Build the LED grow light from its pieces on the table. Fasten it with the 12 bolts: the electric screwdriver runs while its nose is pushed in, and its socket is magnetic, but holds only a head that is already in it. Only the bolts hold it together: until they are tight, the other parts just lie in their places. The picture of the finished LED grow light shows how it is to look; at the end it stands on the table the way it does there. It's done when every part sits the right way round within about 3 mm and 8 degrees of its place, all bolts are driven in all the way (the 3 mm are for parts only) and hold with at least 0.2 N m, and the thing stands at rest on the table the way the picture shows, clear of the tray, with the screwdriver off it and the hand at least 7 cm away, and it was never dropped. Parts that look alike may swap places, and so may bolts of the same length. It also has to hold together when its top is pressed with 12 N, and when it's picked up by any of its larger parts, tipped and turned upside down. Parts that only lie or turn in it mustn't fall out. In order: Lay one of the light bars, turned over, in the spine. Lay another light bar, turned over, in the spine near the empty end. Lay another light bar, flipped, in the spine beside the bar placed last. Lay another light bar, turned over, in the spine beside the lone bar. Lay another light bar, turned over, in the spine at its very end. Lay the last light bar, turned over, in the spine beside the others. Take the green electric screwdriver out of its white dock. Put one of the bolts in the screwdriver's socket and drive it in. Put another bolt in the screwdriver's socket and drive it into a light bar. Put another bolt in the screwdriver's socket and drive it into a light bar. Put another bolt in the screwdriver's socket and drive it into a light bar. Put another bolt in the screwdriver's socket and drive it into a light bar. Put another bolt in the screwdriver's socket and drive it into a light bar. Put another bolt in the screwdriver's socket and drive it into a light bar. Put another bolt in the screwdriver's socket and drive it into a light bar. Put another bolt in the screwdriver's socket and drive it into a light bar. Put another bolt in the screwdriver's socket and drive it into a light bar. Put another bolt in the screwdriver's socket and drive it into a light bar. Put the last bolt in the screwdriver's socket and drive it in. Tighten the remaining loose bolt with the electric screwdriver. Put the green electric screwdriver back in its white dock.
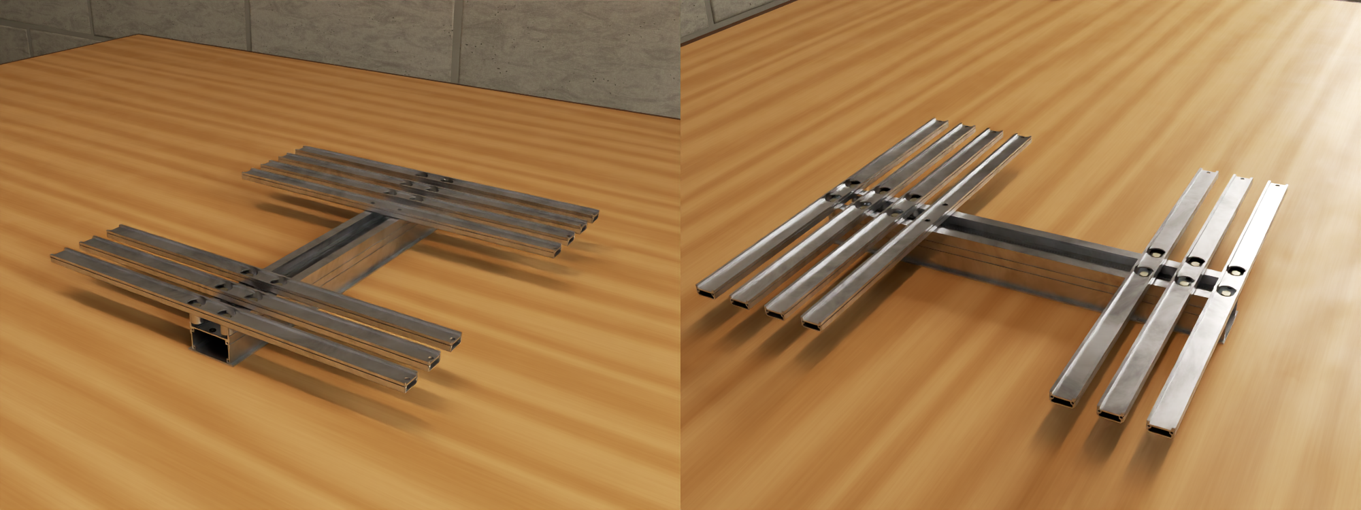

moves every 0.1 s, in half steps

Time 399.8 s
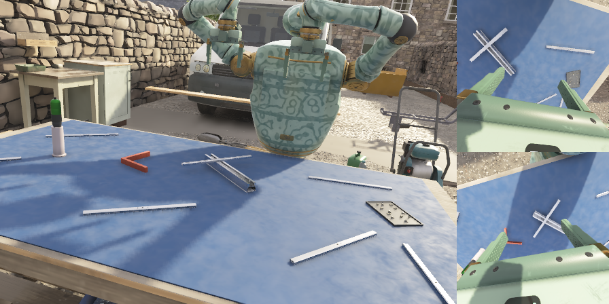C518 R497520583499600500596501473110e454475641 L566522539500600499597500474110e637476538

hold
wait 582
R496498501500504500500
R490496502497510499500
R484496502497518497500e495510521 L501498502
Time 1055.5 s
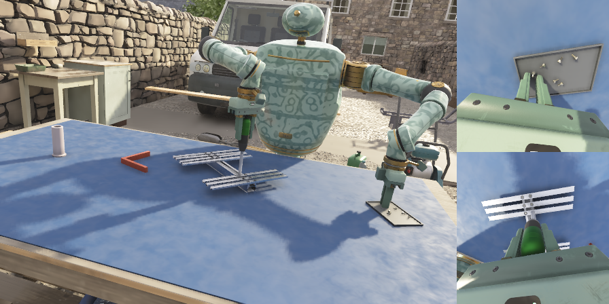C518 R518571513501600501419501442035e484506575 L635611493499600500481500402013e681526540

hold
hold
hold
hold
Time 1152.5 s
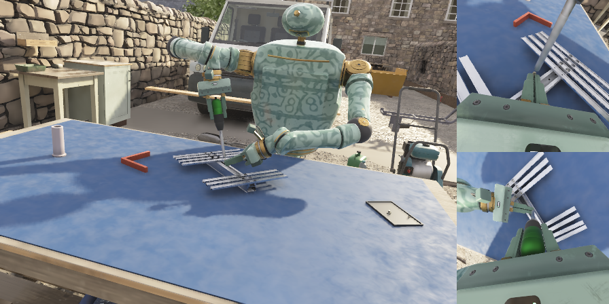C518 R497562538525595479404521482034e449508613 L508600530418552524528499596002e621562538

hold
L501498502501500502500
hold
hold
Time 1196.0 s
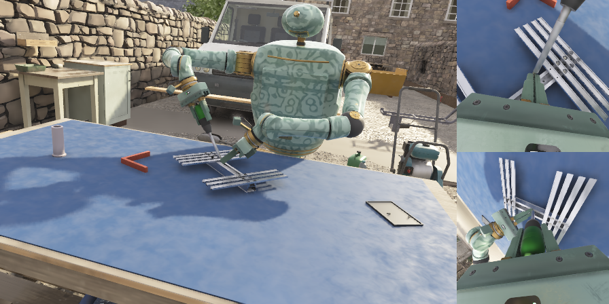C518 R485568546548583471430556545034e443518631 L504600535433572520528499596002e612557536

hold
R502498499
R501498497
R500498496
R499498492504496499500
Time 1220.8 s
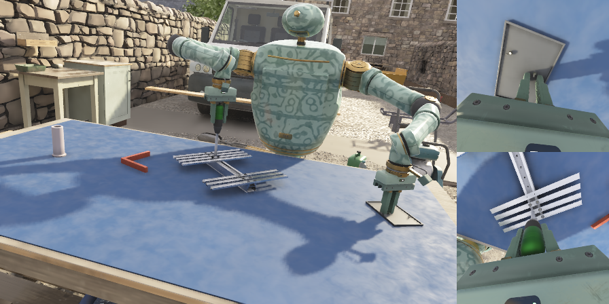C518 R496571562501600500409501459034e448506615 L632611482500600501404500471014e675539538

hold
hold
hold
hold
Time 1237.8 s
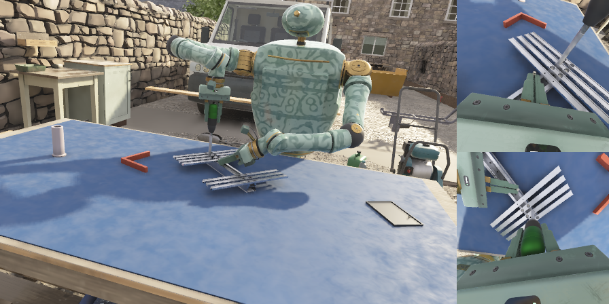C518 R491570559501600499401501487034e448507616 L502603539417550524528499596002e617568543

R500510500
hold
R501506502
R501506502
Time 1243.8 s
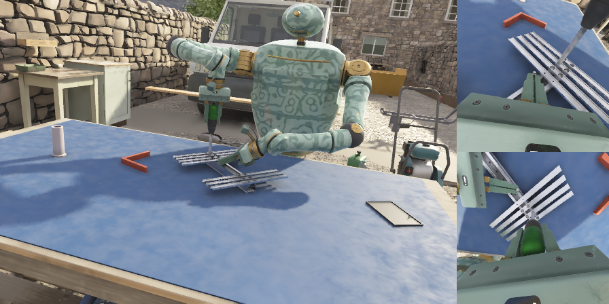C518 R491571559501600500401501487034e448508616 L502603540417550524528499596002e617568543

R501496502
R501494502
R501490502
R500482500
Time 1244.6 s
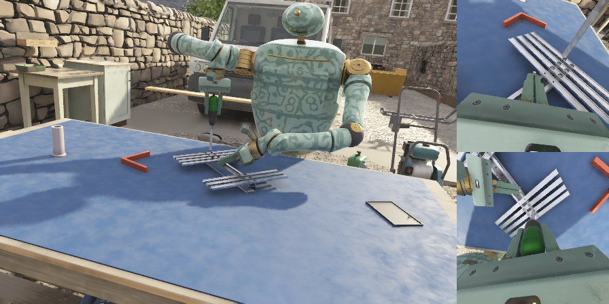C518 R491561558504600498401503489034e448503618 L502603540417550524528499596002e617568543

R503476463482516477500 L500494500
R503494452478522470500 L500484500
R504508460481520473500 L500482500
R503516475486512482500 L501488502
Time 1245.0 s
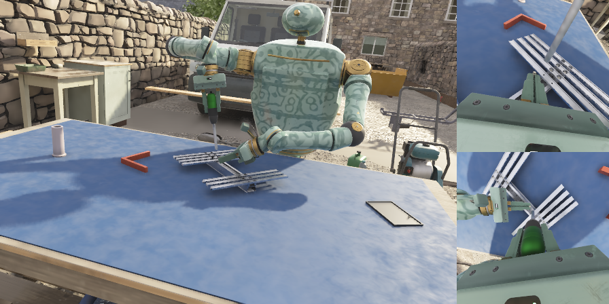C518 R491560549521596483402521501034e446509621 L502601539417551524528499596002e617566542

R506516487492506490500 L501494502
R505510496
hold
L501498502
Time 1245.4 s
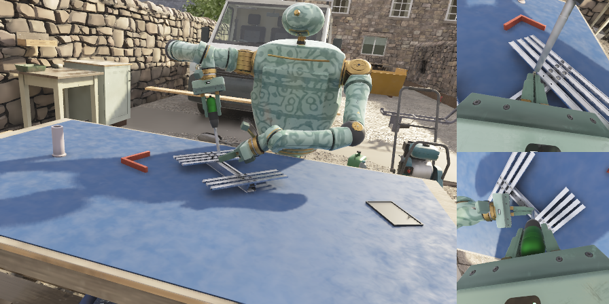C518 R492562547525595479403526503034e445511622 L502600539417551524528499596002e617566542

hold
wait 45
R501498502
R500502500
R498506501
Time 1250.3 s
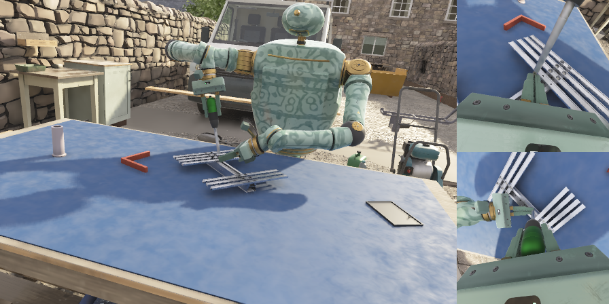C518 R492563547525595479403526503034e445511622 L502600540417551524528499596002e617566542

hold
R501502502
R502500499
hold
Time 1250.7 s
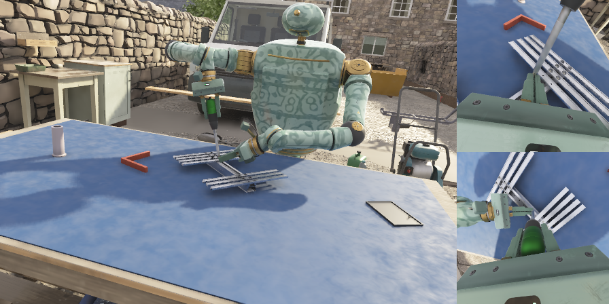C518 R491564547525595479403526503034e445512622 L502600539418551524528499596002e617566542

R501498497
R501498497
R502498493504500500500
R500498489511500500500
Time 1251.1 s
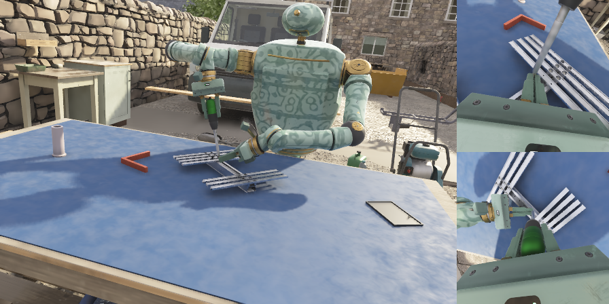C518 R491564546525595481403526503034e445512621 L502600539418551524528499596002e617566542

R503498486511498500500
R505496485511496500500
R503498486511496502500
R502498489511498502500
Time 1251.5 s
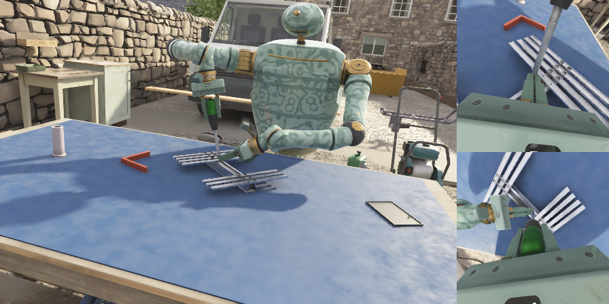C518 R492563543524596490403525503034e448510613 L502600540417551524528499596002e617566542

R502498493 L502498499
hold
hold
hold
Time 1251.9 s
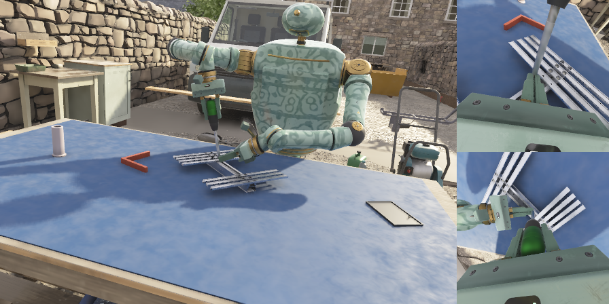C518 R492563542524597493403525504034e449509611 L502600539418551524528499596002e617566542

hold
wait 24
L501500502500500500514
L501500502500500500508
hold
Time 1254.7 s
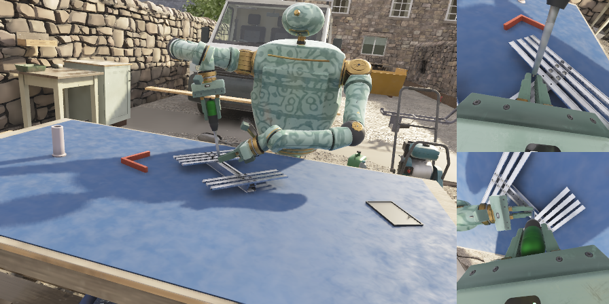C518 R492564542524597493403524504034e449509611 L502600539418551524528499596009e617566542

hold
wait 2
L503498501
R501494502 L506494500500500500505
R499488503 L512492498
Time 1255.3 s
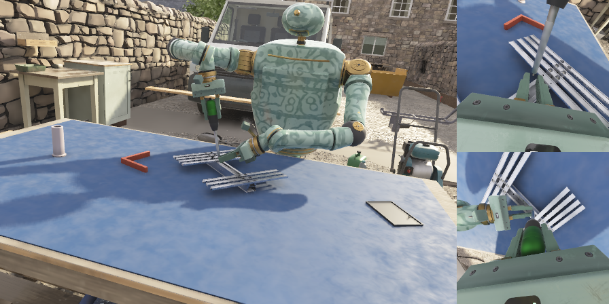C518 R492563542524597493403524504034e449509611 L503600539418551524528499596014e618566542

R497482503 L523486493500500500497
R497480508 L536482488
R498484522500500504500 L549486483502498495500
R498490539501500508500 L562494476506494487500
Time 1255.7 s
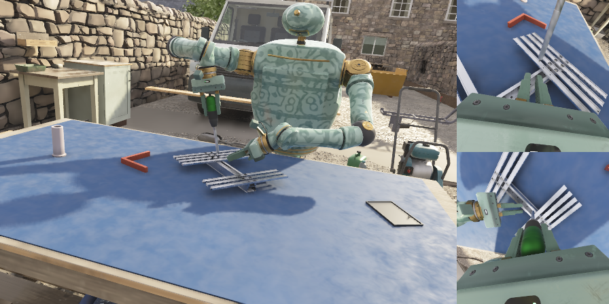C518 R491560545522597493403522504034e449508613 L511597536419553524526497596011e625565539

R499494563502500512500 L578498468507492480500
R501494579501500515500 L596502459508490476500
R502492587502500516500 L605504455509488473500
R500494584504500516500 L606502453509488473500
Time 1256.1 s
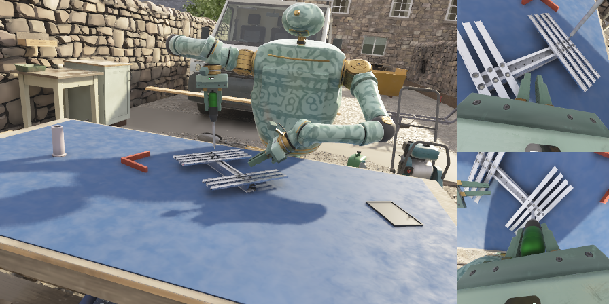C518 R491559562511599493401511504034e445506623 L531597527427565521516487598011e639558535

R500504566502500512500 L608502452509488473500
R501514542501500508500e495498521 L609504454509486473500
R502526523 L608504452509486473500
R501528508503500501500 L608504452506486472500
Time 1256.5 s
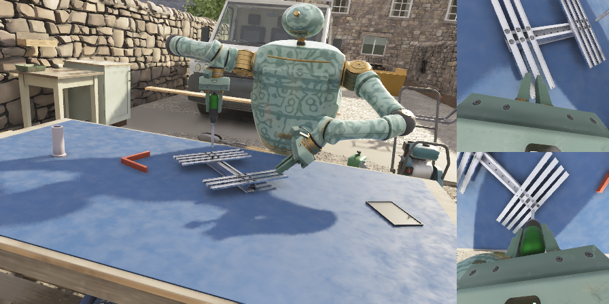C518 R491564569506600494400506505034e444507629 L554598517439577518503480598011e653551533

R501522502 L607502450504484473500
R501512502 L608502452504484473500
L609502454505484474500
L609502454505482474500
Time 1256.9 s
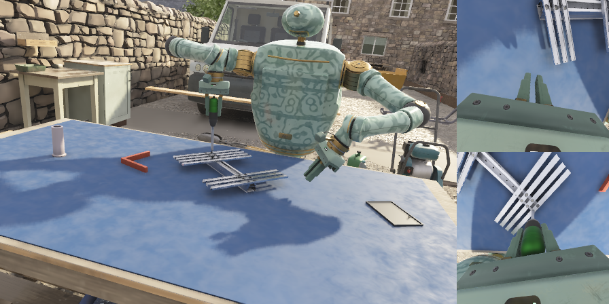C518 R491566569506600495400506504034e444508628 L577598507453587514487477596011e664543534

L608504452503482473500
L607502450503482473500
L607500450501482474500
L606500453501482474500
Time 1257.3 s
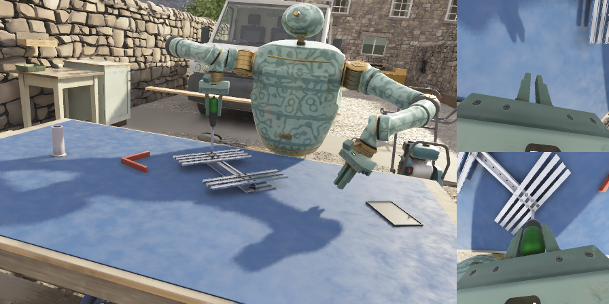C518 R491566569506600495400506505034e444508628 L600599496468594510470480593011e672537536

L608502452501480474500
L608500452499480475500
L606500453497480475500
L610500451497480475500
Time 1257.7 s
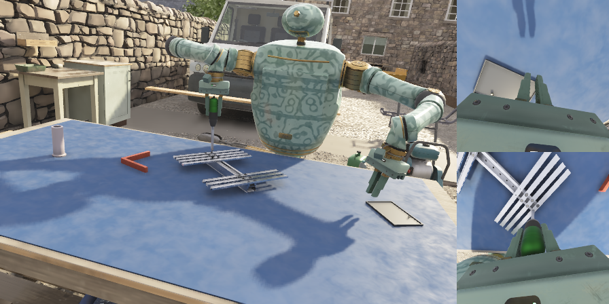C518 R491566569506600495400506505034e444508628 L619599487482598506455487588011e676532538

L606502453497480475500
L600504455495482476500
L584512463495486481500
L562520472495488487500
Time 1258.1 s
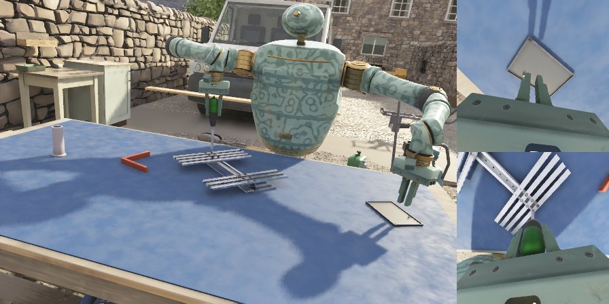C518 R491566569506600495400506505034e444508628 L642601477498600501441498581011e677530538

L535532484497492493500
L513536495499498496500
L504528500
L501516502
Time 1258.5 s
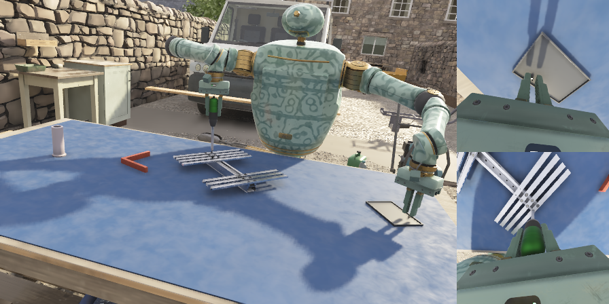C518 R491566569506600495400506505034e444508628 L645608476500600501440500580011e676533538

hold
hold
hold
hold
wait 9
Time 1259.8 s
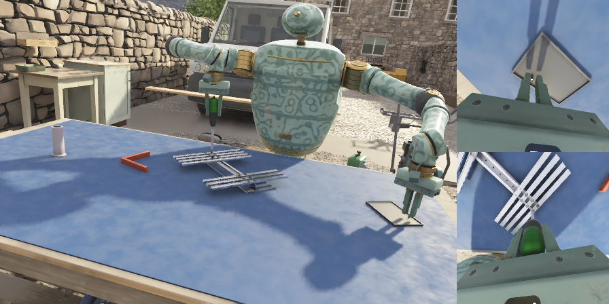C518 R491566569506600495400506505034e444508628 L645608476500600500440500580011e676534537

hold
hold
hold
hold
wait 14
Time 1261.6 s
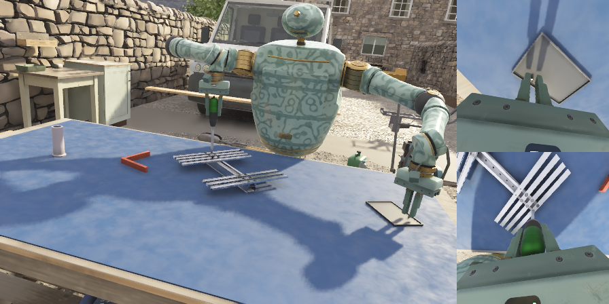C518 R491566569506600495400506505034e444508628 L645608476500600501440500580011e676534537

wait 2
R502504499 L501500502
R502510499501500502500 L501502502
R502508499 L501506502
R500502500 L500508500
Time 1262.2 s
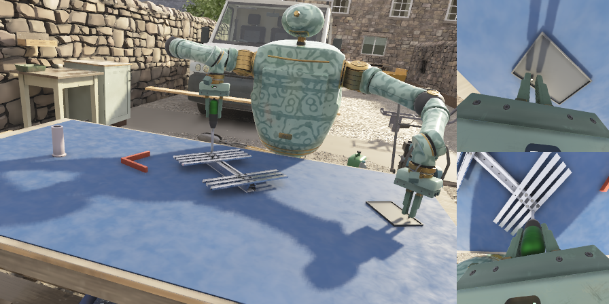C518 R491568569505600495400505505034e444508627 L645609476500600501440500580011e676534538

L500510500
R503498501501500502500 L501508502
L503506501
R502500499
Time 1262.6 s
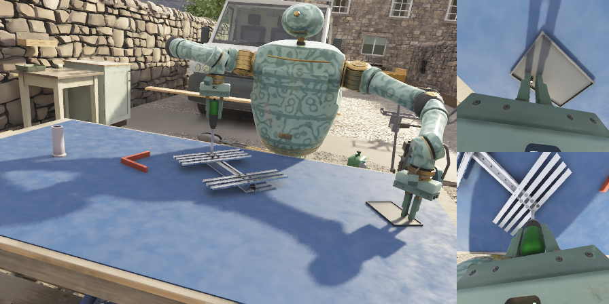C518 R491568569504600496400504505034e444508626 L645611476500600501440500580011e675535537

R502500499
R504500500501500502500 L501498502500500500503
R504500500
R502500499 L500500500500500500493
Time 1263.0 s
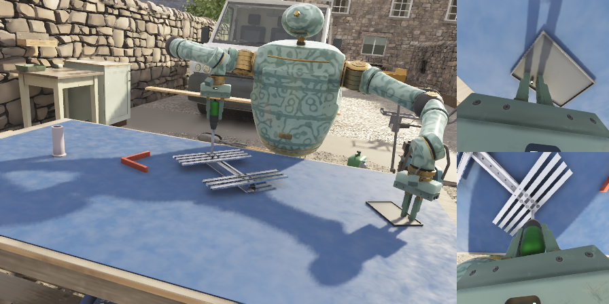C518 R492569569503600496400503505034e445508625 L645611476500600501440500580014e675535537

R502498499502500499500
R504498500
R503498501
R500498504501500502500
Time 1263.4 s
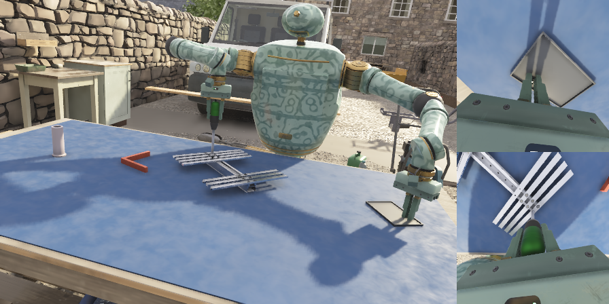C518 R492569568503600497400503505034e445508624 L645611476500600501440500580006e675535537

R498498501
R499500496
R500500496503500501500
R503498497
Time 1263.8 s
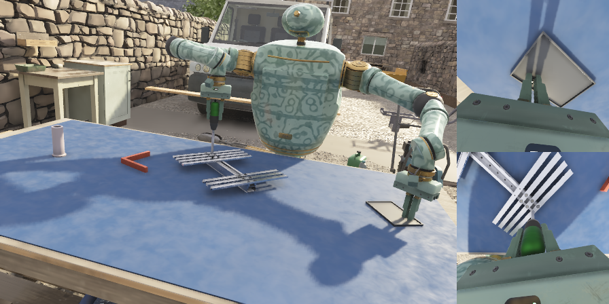C518 R492569568503600499400503505034e445508623 L645611476500600501440500580006e675535537

R504498499
hold
R503500501500500500500
R502500499
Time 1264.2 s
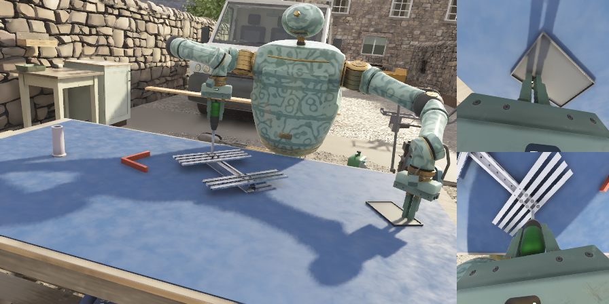C518 R493569568502600499400502505034e445508622 L645611476500600501440500580006e675535537

R500500500500500500500
hold
hold
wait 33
L501498502
